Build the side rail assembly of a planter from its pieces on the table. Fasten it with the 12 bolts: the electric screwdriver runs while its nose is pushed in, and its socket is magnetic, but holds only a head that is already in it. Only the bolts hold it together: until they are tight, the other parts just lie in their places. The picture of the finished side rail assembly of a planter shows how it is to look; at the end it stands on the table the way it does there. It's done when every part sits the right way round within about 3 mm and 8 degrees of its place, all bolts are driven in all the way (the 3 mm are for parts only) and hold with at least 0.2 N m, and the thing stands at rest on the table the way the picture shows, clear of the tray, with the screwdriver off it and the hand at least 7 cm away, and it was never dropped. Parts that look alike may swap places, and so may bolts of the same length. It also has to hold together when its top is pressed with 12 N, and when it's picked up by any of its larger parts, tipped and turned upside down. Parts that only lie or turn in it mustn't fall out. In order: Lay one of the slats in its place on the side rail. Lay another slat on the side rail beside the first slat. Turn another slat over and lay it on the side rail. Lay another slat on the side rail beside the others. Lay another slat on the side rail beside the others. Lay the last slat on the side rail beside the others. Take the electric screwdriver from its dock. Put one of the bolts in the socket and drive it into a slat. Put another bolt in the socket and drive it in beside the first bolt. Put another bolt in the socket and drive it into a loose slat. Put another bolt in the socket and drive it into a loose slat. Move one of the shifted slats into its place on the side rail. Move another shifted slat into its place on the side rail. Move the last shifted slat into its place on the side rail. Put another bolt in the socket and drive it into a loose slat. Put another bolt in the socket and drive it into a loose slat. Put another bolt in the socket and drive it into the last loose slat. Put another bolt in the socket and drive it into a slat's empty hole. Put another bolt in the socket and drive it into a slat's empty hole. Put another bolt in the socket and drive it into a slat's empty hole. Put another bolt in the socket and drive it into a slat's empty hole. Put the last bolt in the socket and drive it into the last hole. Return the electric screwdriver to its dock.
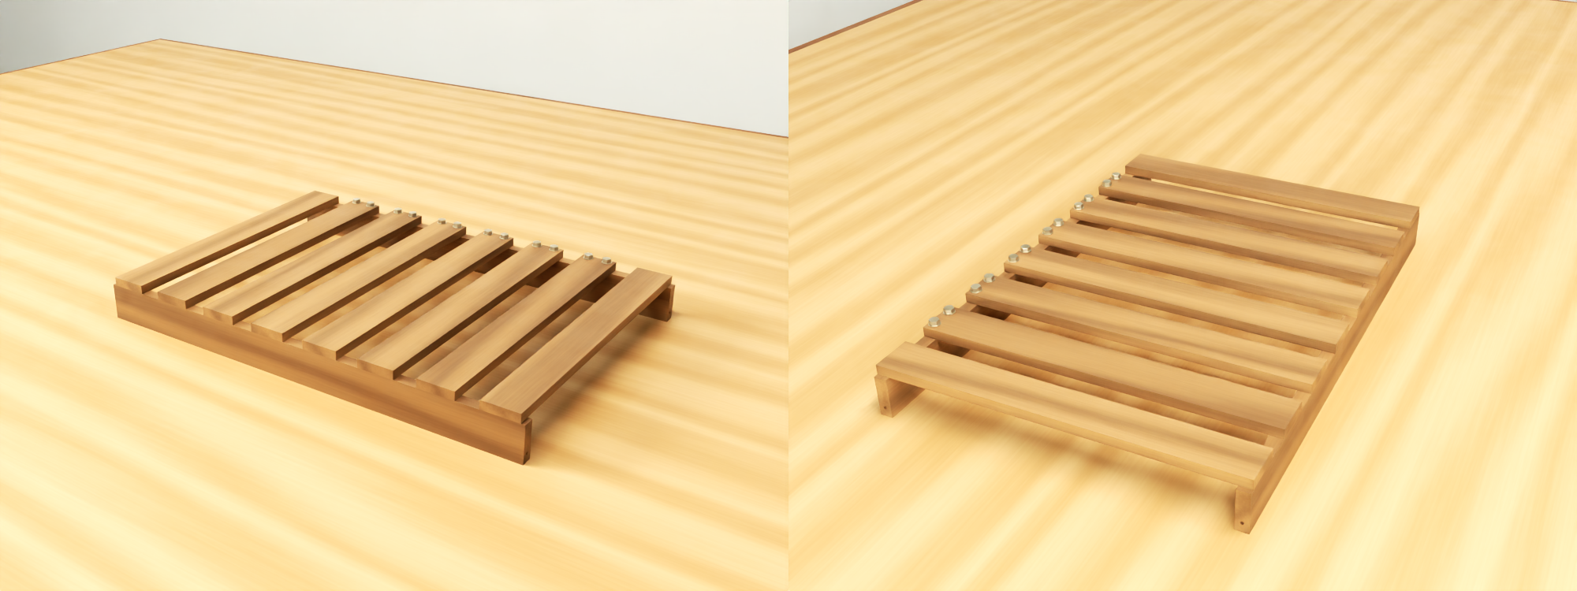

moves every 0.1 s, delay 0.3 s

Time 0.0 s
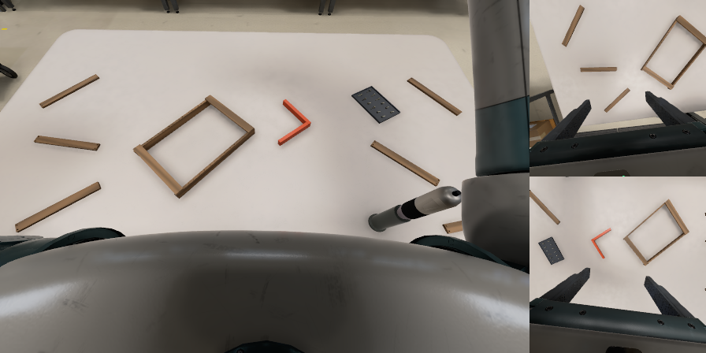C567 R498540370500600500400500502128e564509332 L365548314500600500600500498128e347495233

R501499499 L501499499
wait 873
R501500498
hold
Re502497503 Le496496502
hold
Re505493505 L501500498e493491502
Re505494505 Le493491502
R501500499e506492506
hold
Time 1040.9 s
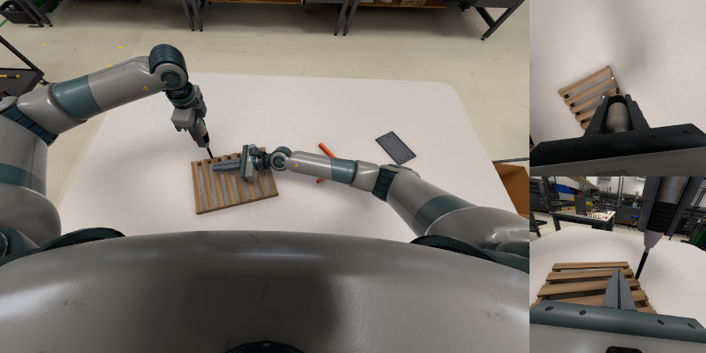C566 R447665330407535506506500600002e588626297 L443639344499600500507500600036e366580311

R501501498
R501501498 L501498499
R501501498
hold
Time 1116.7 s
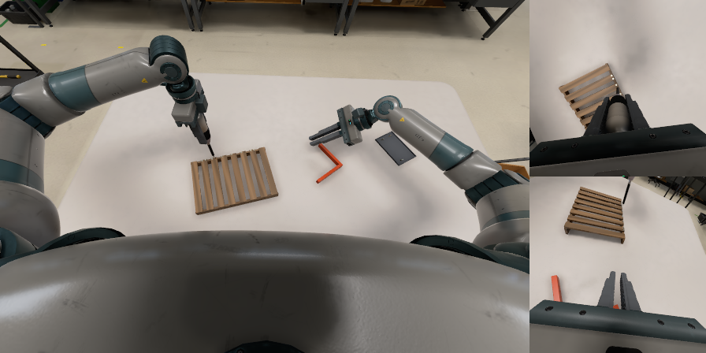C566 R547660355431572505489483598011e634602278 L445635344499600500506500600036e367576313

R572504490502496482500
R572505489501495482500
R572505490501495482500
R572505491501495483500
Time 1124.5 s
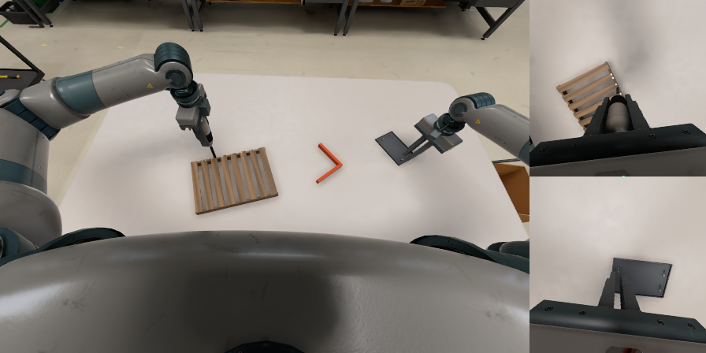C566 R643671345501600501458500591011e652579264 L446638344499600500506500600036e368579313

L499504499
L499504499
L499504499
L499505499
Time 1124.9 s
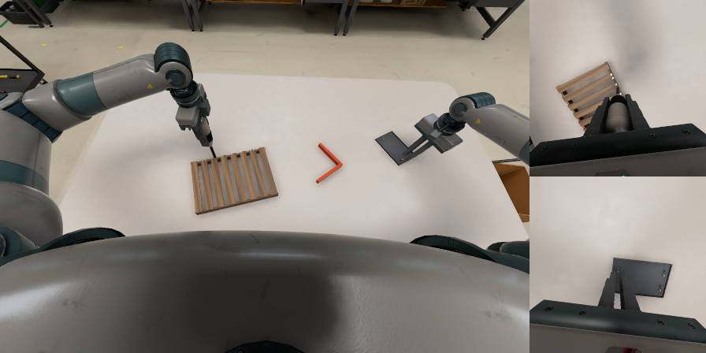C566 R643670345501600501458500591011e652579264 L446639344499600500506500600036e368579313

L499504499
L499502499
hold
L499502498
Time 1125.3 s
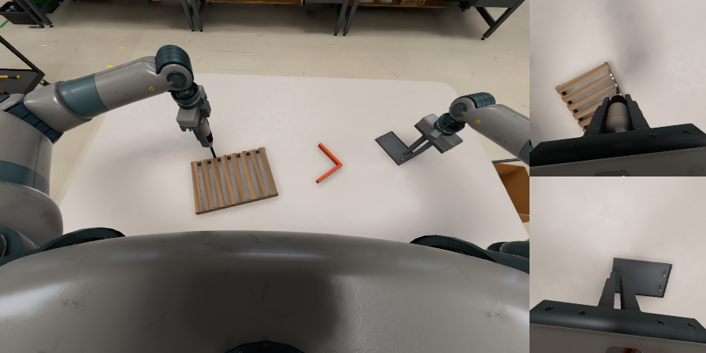C566 R643670346501600501458500591011e652579264 L446640345499600500506500600036e368580313

hold
L499503498
hold
hold
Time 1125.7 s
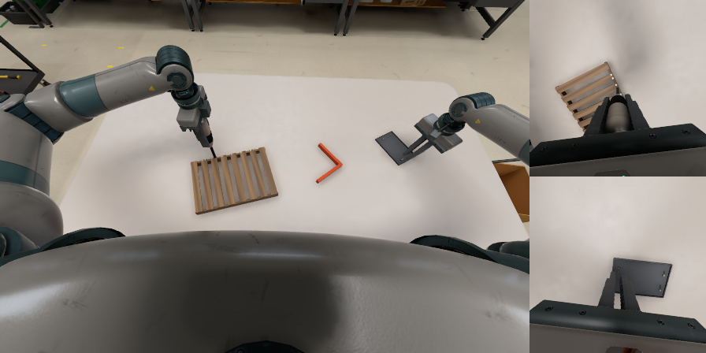C566 R642671346501600501458500591011e652579265 L446640345499600500506500600036e368580313

hold
hold
hold
hold
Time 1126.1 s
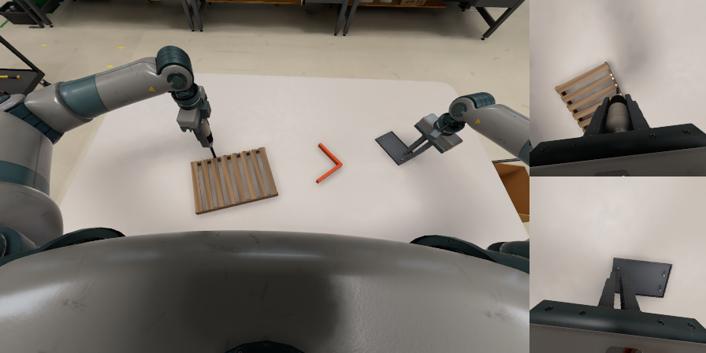C566 R642670346501600501458500591011e652579265 L446640345499600501506500600036e368580313

hold
hold
hold
hold
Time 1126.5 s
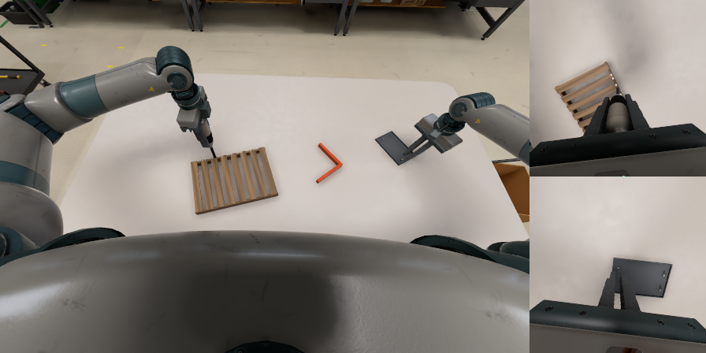C566 R642670346501600501458500591011e652579265 L446640345499600501506500600036e368580313

Le502511497
hold
L499503498
hold
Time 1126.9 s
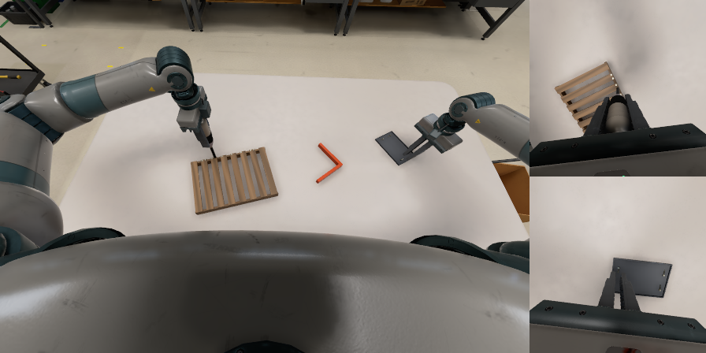C566 R643670346501600501458500591011e652579264 L446640345499600501506500600036e368580313

hold
hold
L499503499
hold
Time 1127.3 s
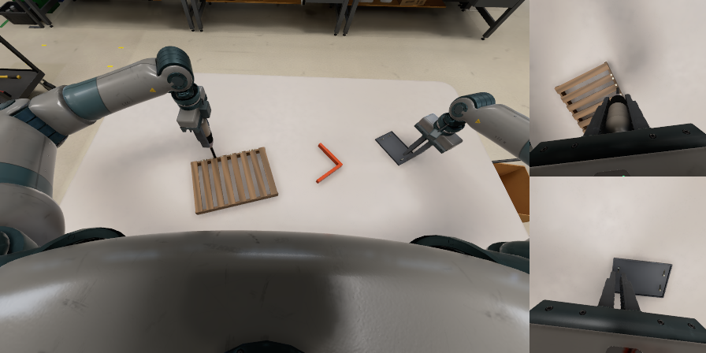C566 R642670346501600501458500591011e652579264 L446640344499600501506499600036e368582312

hold
L499503498
hold
hold
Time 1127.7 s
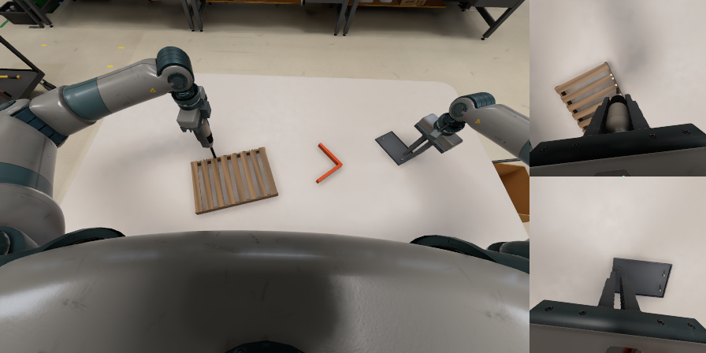C566 R643670346501600501458500591011e652579265 L446640345499600500506500600036e368582312

hold
L499503498
hold
hold
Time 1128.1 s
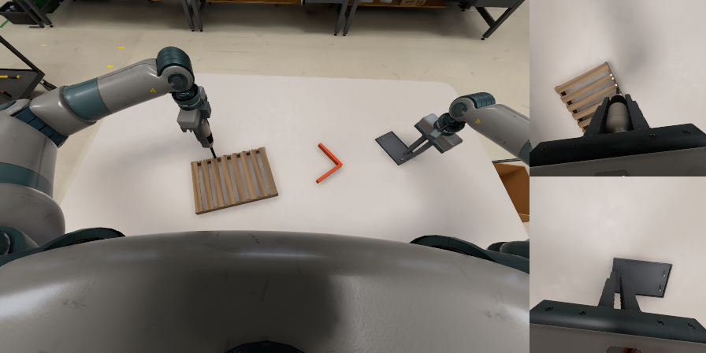C566 R643670346501600501458500591011e652579265 L446640345499600500506500600036e368582312

hold
hold
L499503498500501499500
hold
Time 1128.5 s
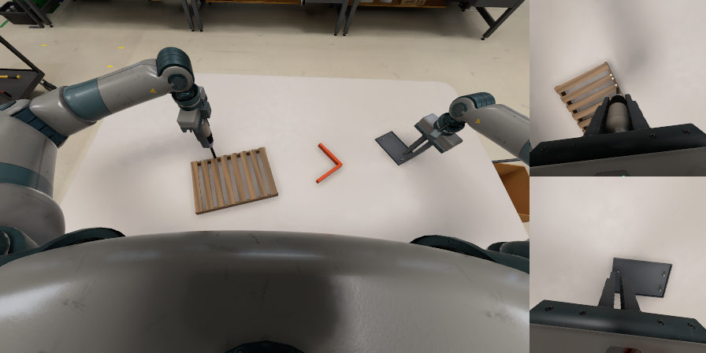C566 R642670346501600501458500591011e652579265 L446640345499600500506500600036e368582312

hold
hold
hold
L499503499
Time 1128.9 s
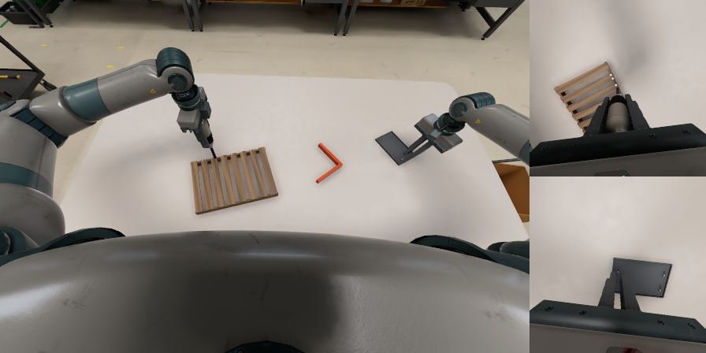C566 R642670346501600501458500591011e652579265 L446640345499600501507499600036e368583312

hold
hold
L500503498
hold
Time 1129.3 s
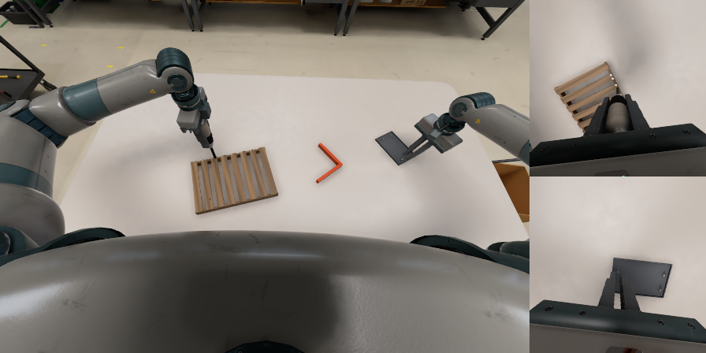C566 R643670346501600501458500591011e652579265 L446641345499600501507499600036e368583312

hold
hold
hold
L499503499
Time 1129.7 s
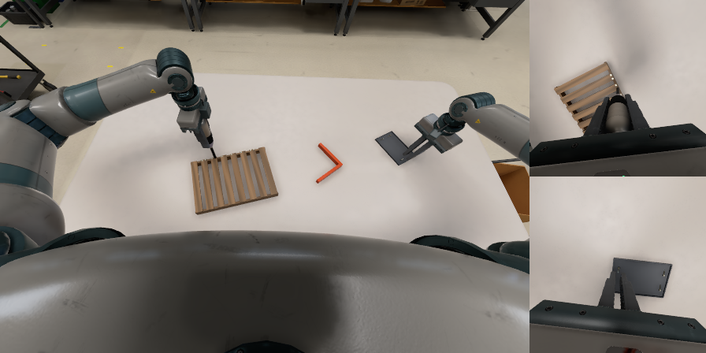C566 R643670346501600501458500591011e652579265 L446641345499600501507499600036e368583312

hold
hold
hold
hold
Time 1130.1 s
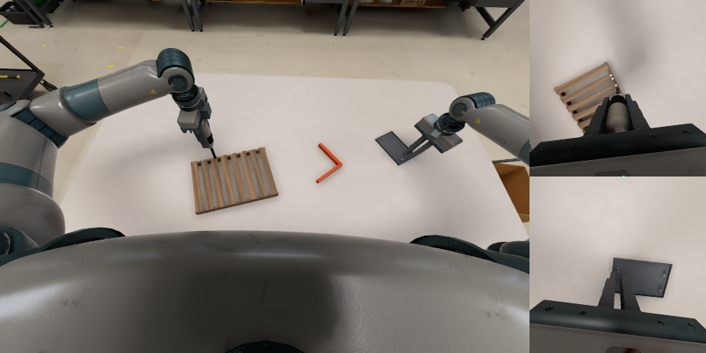C566 R642670346501600501458500591011e652579265 L446641345499600501506500600036e368583312

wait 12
R499499499499500499500
R498501499497500498500
R497503499496500497500
R496504499495500496500
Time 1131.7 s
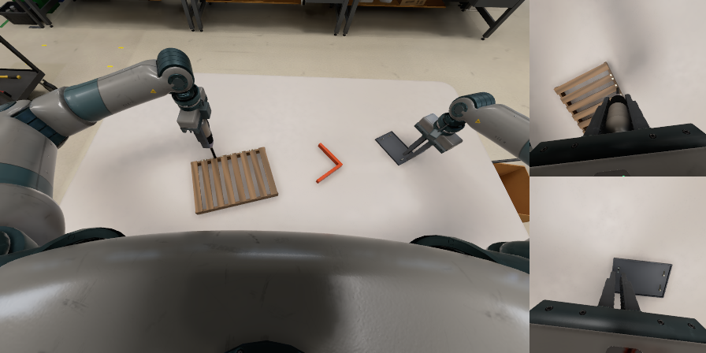C566 R643670346501600500458500591011e652579265 L446641345499600500507500600036e368583312

R495504499494500495500
R495504498494500495500
R496504498494500495500
R497504498
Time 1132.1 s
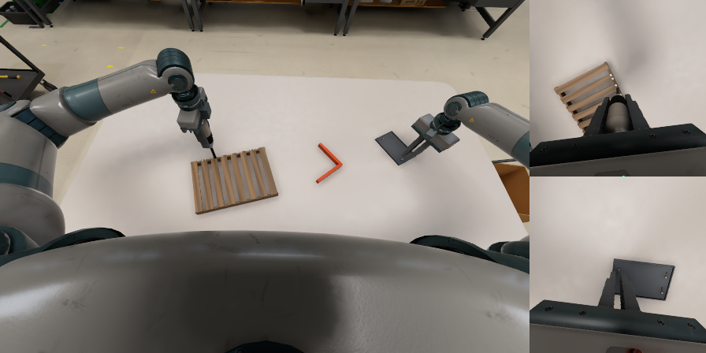C566 R642672345504600496458505591011e651580267 L446641345499600500507500600036e368583312

R499503499
R499504500
R499504500
R499504499
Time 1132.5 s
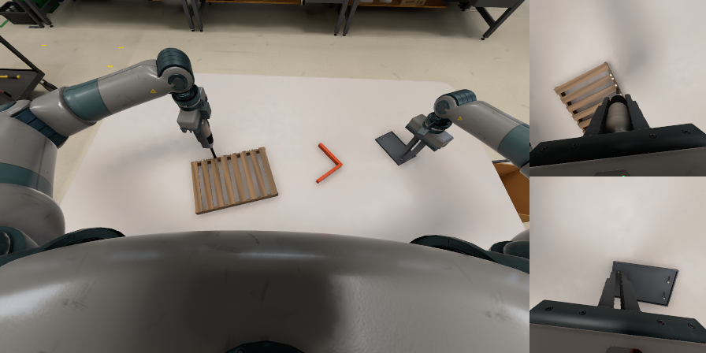C566 R641673345508599490458512590011e648582271 L446641345499600500507500600036e368583312

hold
R499501499 L500503498
hold
hold
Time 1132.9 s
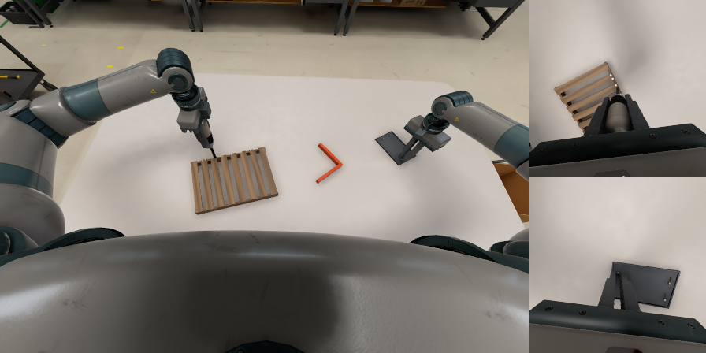C566 R641675345508599490458513590011e648583272 L446641345499600500507500600036e368583312

R500499500500500500496
hold
hold
hold
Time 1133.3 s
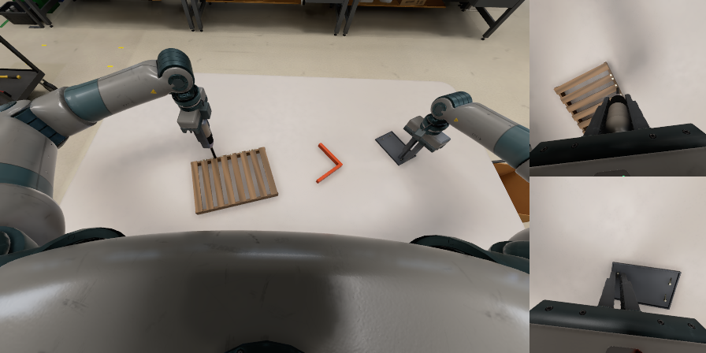C566 R641675345508599490458513590007e648583272 L446641345499600501507499600036e368583312

R498498500
R497499502501500500496
R496499504501500500497
R497498504
hold
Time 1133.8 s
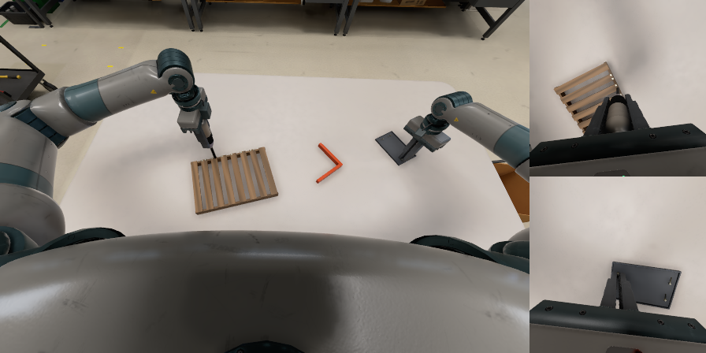C566 R641675345508599490458513590007e648583272 L446641345499600501507499600036e368583312

hold
R499498500500500500504
hold
hold
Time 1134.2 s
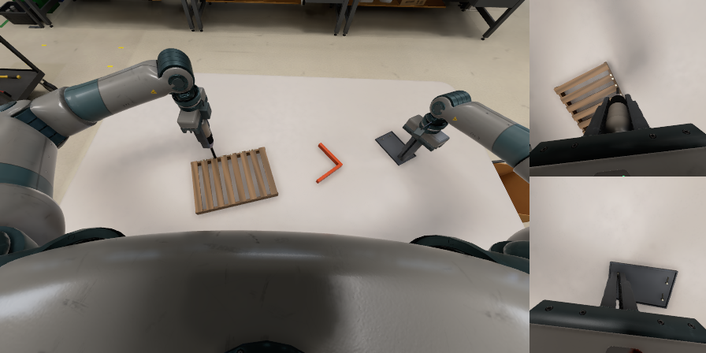C566 R640675346508599491458512590006e647584273 L446641345499600501507499600036e368583312

R500499499502500502500
R502500500505500504500
R503500500507500506500
R503501501509500506500
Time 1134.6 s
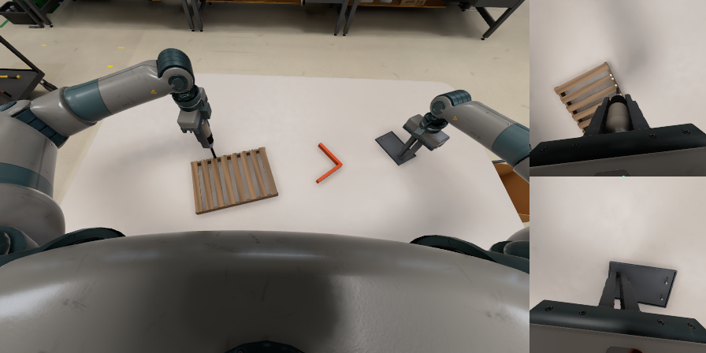C566 R640675347508599491458512590010e647584273 L446641345499600501507499600036e368583312

R502502500507500505500
R502502500
hold
R499501500501500501490
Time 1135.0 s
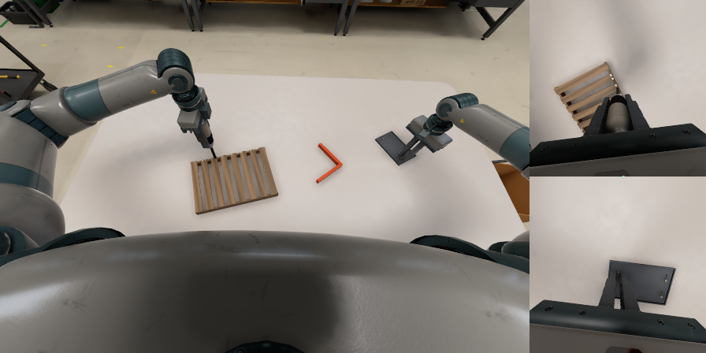C566 R641675347503600497458504591010e649583269 L446641345499600501507499600036e368583312

R499500500500500500500
hold
hold
hold
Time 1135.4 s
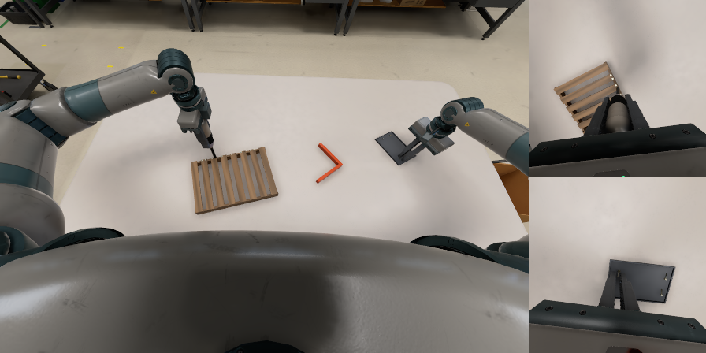C566 R641676347501600501458500591002e650582267 L446641345499600501507499600036e368583312

hold
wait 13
R500499499500500500507
hold
R500497500
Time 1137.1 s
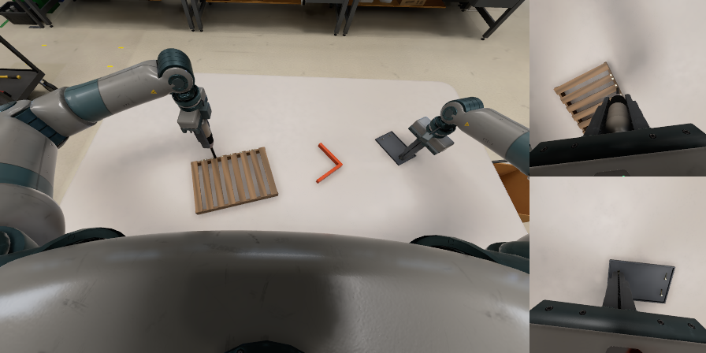C566 R642676347501600500458500591002e650582267 L446641345499600501507499600036e368583312

R500495500
R499491499
R498482499
R494473498
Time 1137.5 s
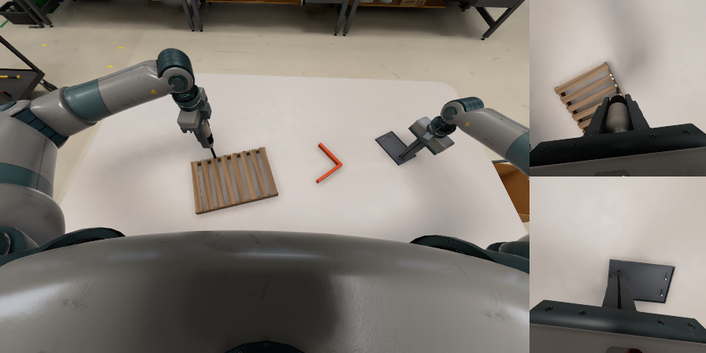C566 R642676347500600500458500591002e650582267 L446641345499600501507499600036e368583312

R478472498500501504500
R460476497500503508500
R442485497500504511500
R433492497500505513500
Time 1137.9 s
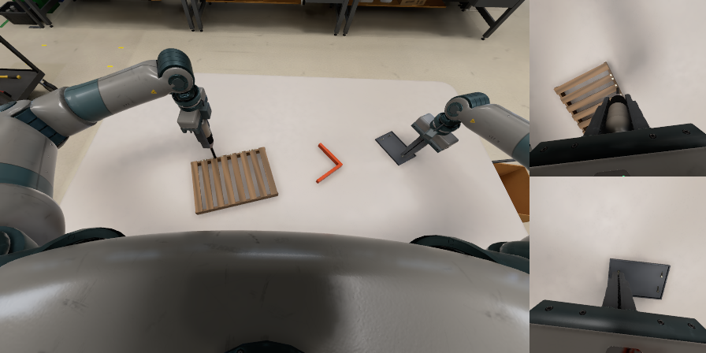C566 R640669347500600500458500591002e651579266 L446641345499600501507499600036e368583312

R429497496500505514500
R428499496500505514500
R428497496500505514500
R429495498500505514500
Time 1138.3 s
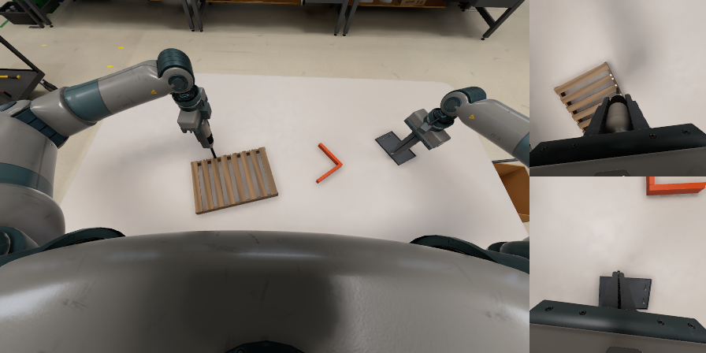C566 R621666347488599501463494593002e651580266 L446641345499600501507499600036e368583312

R429495498499505514500
R428497497499505514500
R428498496499506514500
R427497495499505514500
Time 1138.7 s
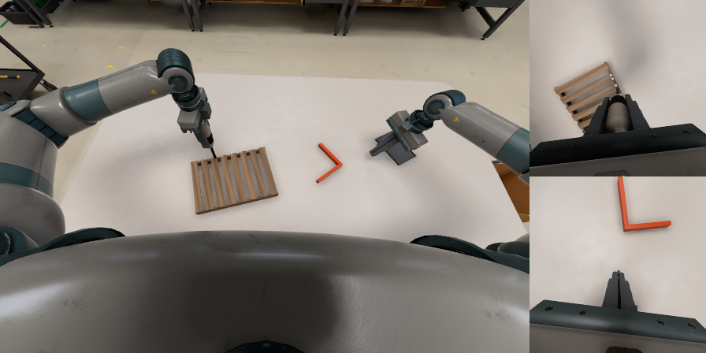C566 R599666346474596502469490595002e649585268 L446641345499600501507499600036e368583312

R428496496499505514500
R428496497498505514500
R429497497498505514500
R429497497498505514500
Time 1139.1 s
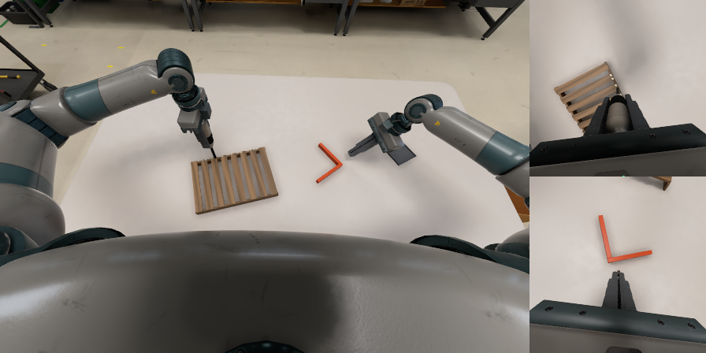C566 R576665345460592503477487596002e645591271 L446641345499600501507499600036e368583312

R429497496498505514500
R429497496498505514500
R429497496498504514500e475526513
R428497496498504514500
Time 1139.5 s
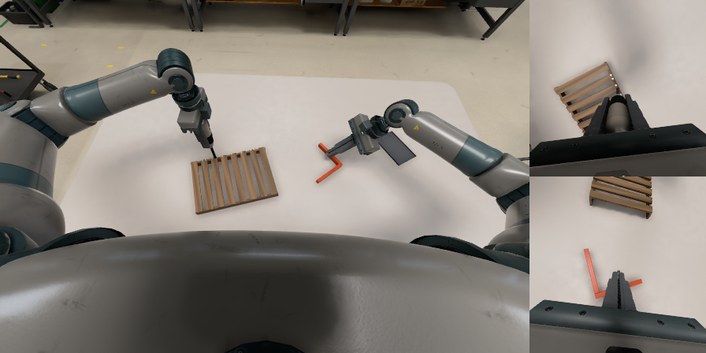C566 R554664344447585503484486598002e639599274 L446641345499600501507499600036e368583312

R428498496497504514500
R429498496497504514500
R430497496497504514500
R430495496497504514500
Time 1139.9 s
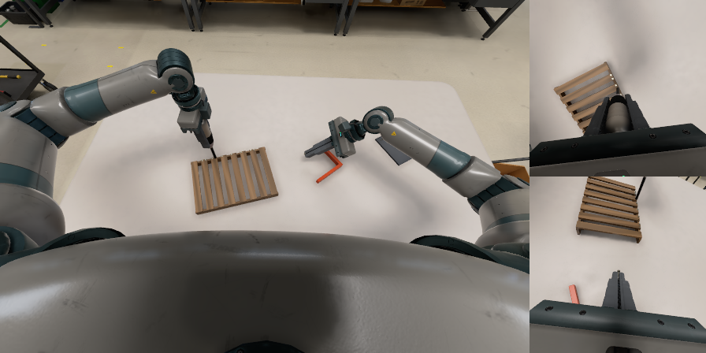C566 R534664344436577504490487599002e633605277 L446641345499600501507499600036e368583312

R429495496497504514500
R429496494497504514500
R430496495497504514500
R432495496497504513500
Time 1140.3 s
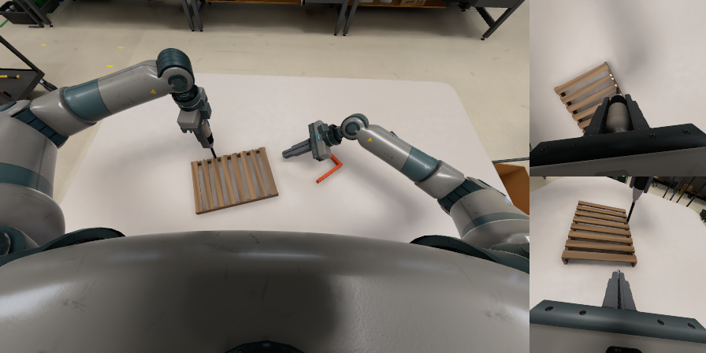C566 R512663343426567504496489599002e623614280 L446641345499600501507499600036e368583312

R433495496496503513500
R433496495496503513500
R433497496496503514500
R433499496497503513500
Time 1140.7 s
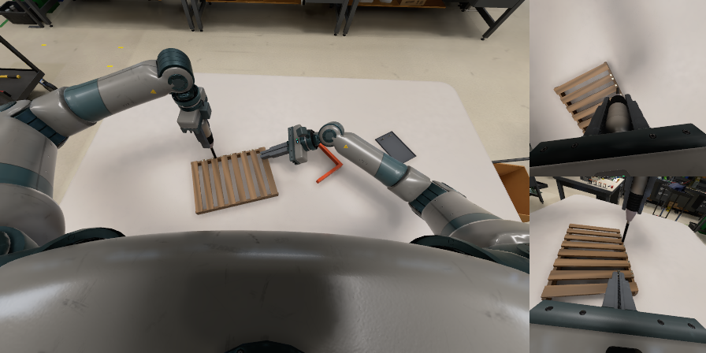C566 R488662341416554505501493600002e608626282 L446641345500600501507499600036e368583312

R437503497497503512500 L500503498
R443507497497502510500
R457513497498501507500
R471516498499501504500
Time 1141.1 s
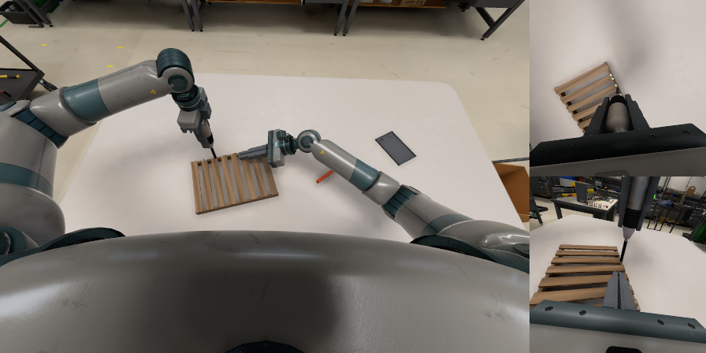C566 R469661340410543505504497600002e596632282 L446641345500600501507499600036e368583312

R485514499
R494509500
hold
hold
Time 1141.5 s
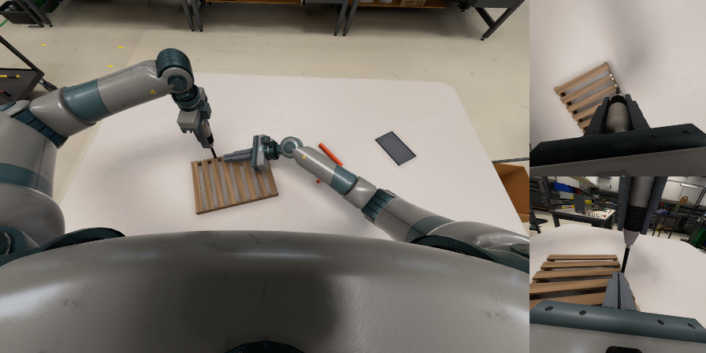C566 R455666340407536505506500600002e582638281 L446641345500600501507499600036e369583312

R501501500
hold
hold
hold
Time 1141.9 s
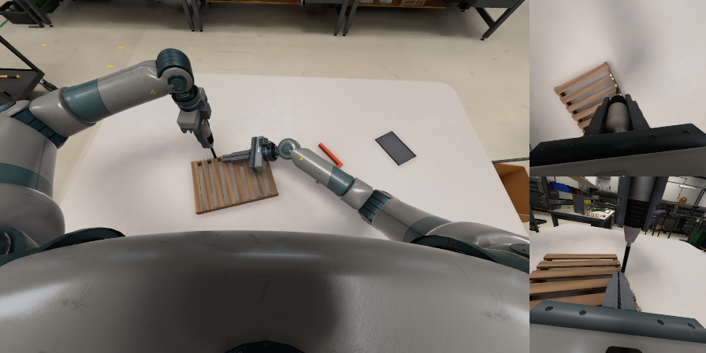C566 R454667340407536506506500600002e581638281 L446641345500600501507499600036e368583312

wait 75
L500502499
L500501499
L500499499
L500497499
L500494499
L500492499
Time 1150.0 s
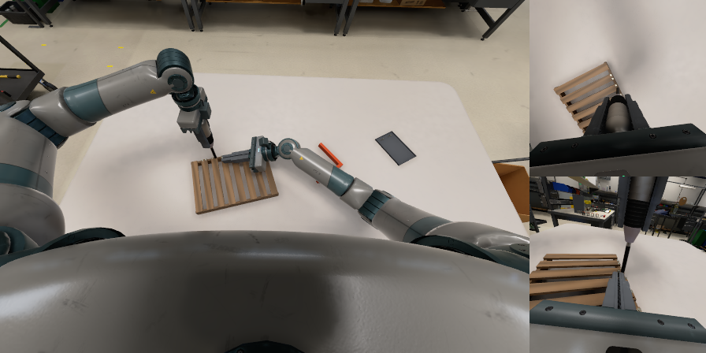C566 R454667340407536506506500600002e581638281 L446641345500600501507499600036e368583312

L500483499
L500469499
R501499499 L501455499e499468512
R501497500 L502446500e499459515
